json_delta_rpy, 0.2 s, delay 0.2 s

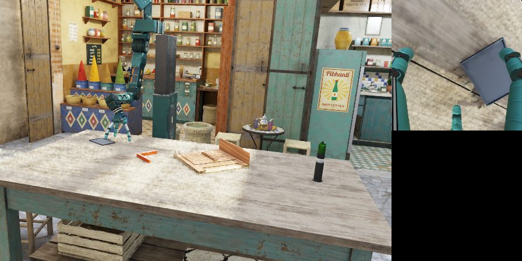R 69 384 37, 8 15 -99, 99 8 9, 148, tips 0 -85 153, 72 42 152, -72 42 153. Base. Camera -913 2293 605, 23 -95 -23, -97 -25 5

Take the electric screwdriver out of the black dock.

{"arm": {"position": {"x": 1.2, "y": 3.1, "z": 17.2}, "rotation": {"roll": -0.1, "pitch": 0.2, "yaw": -1.0}, "grip": 0.88, "thumb": {"thumb_x": 0.0, "thumb_y": 8.6, "thumb_z": 0.0}, "index": {"index_x": -8.2, "index_y": -4.7, "index_z": 0.1}, "middle": {"middle_x": 8.2, "middle_y": -4.7, "middle_z": 0.1}}}
